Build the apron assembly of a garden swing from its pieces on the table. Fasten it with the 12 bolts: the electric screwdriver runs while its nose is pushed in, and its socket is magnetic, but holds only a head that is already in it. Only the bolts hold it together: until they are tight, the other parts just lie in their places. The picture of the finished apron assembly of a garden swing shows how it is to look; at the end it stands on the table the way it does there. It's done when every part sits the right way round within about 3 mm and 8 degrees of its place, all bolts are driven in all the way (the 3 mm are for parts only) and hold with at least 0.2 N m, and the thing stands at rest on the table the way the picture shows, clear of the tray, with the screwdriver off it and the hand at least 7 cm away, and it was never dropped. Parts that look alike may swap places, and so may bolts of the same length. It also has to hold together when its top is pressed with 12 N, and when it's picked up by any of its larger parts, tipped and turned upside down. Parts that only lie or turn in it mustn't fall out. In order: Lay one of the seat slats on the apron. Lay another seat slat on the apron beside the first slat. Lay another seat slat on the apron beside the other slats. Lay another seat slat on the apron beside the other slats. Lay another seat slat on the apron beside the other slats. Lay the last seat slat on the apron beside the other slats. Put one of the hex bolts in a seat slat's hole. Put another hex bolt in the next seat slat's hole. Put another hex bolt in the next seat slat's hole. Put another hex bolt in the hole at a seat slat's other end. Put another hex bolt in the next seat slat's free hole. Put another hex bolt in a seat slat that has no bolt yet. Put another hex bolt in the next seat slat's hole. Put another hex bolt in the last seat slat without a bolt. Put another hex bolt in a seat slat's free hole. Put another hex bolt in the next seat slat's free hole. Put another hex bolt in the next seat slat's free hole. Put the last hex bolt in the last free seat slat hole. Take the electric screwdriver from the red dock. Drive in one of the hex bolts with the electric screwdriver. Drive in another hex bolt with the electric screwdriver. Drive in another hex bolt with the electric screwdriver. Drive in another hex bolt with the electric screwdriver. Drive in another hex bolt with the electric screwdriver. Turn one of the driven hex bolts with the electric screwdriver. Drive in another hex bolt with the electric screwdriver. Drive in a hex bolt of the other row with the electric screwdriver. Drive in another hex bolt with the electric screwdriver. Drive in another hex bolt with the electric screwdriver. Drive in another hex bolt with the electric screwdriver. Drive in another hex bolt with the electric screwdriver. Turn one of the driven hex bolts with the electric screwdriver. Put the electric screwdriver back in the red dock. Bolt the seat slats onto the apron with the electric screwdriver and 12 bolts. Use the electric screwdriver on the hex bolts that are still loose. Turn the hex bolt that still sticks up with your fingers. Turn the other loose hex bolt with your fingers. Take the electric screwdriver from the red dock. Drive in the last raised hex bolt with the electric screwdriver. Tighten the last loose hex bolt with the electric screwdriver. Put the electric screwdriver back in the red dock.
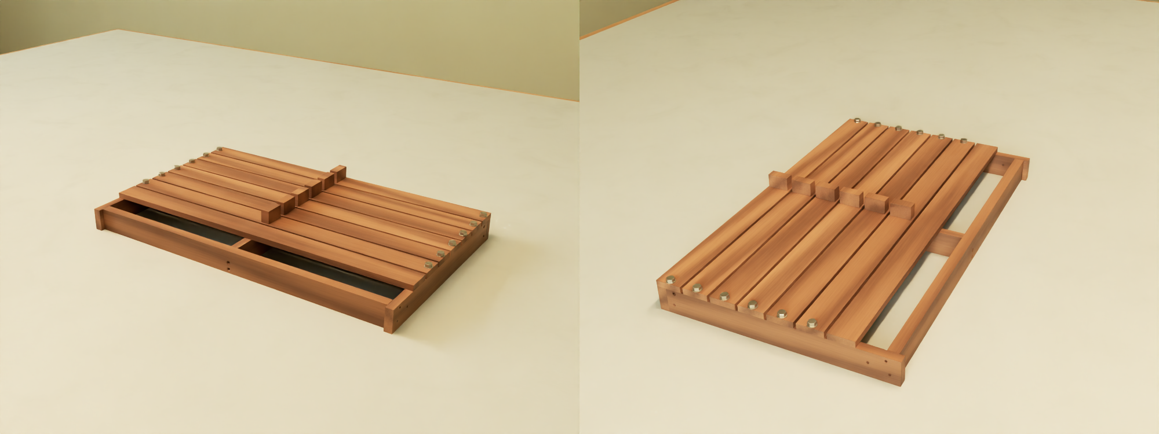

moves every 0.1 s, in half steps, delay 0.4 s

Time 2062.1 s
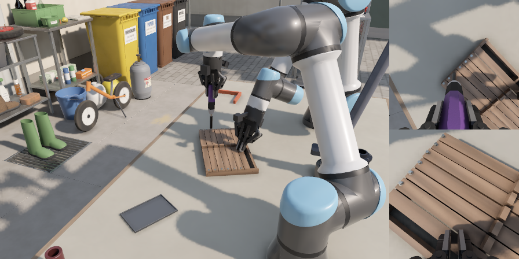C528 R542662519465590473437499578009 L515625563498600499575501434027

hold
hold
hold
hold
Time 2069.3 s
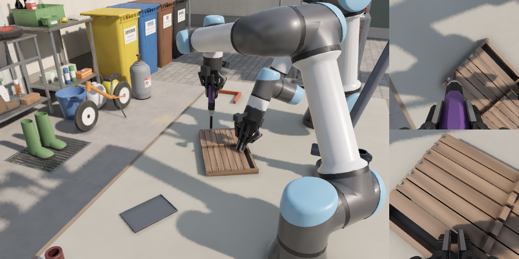C528 R542662519465590473437499578009 L515626564498600499575501434027

hold
hold
hold
hold
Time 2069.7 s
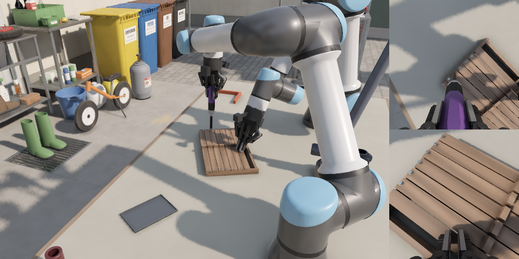C528 R542662519465590473437499578009 L515626564498600499575501434027

hold
hold
hold
hold
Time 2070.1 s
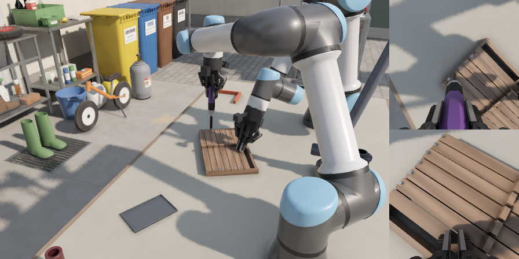C528 R542662519465590473437499578009 L515626564498600499575501434027

hold
L500506500
L500502500
hold
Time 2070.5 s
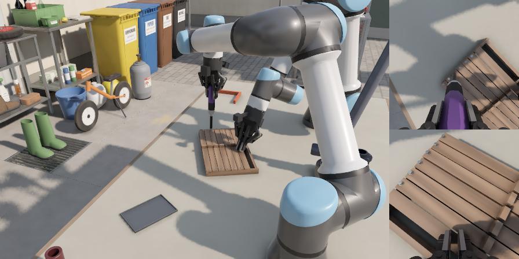C528 R542662519465590473437499578009 L515626564498600499575501434027

L503504501
L503502501
hold
hold
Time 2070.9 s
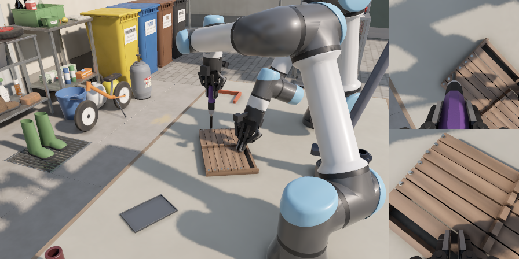C528 R542662519465590473437499578009 L515626563498600499575501434027

hold
hold
hold
hold
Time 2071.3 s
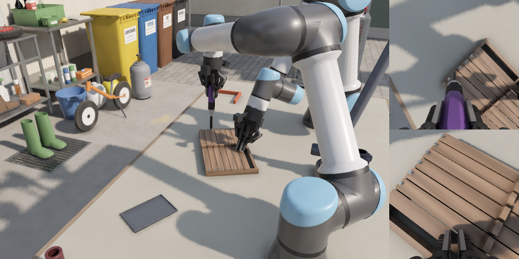C528 R542662519465590473437499578009 L515626563498600499575501434027

hold
hold
hold
hold
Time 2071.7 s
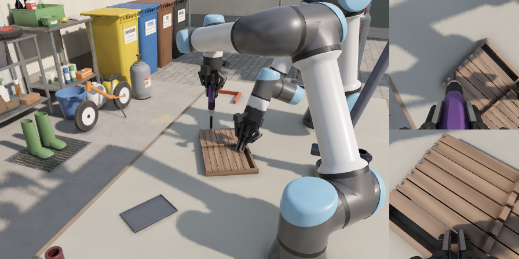C528 R542662519465590473437499578009 L515626563498600499575501434027

hold
hold
hold
hold
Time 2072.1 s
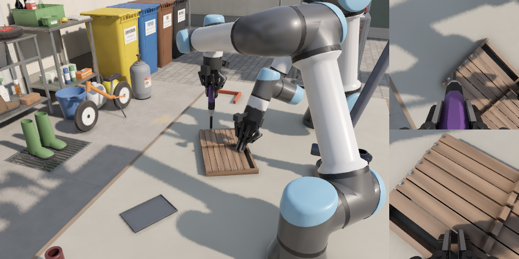C528 R542662519465590473437499578009 L515626563498600499575501434027

hold
hold
hold
hold
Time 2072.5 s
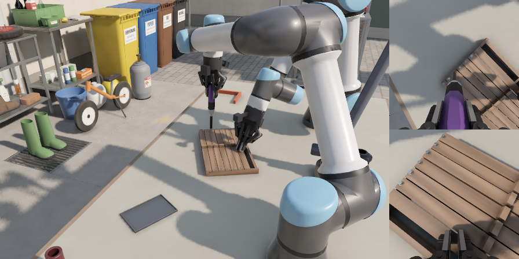C528 R542662519465590473437499578009 L515626563498600499575501434027

hold
hold
hold
hold
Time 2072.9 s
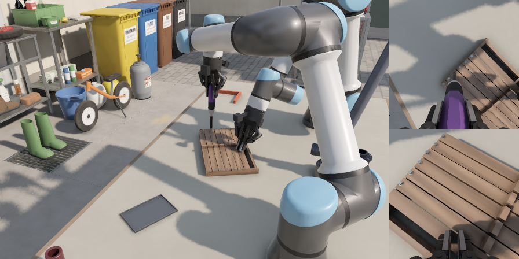C528 R542662519465590473437499578009 L515626563498600499575501434027

hold
hold
hold
hold
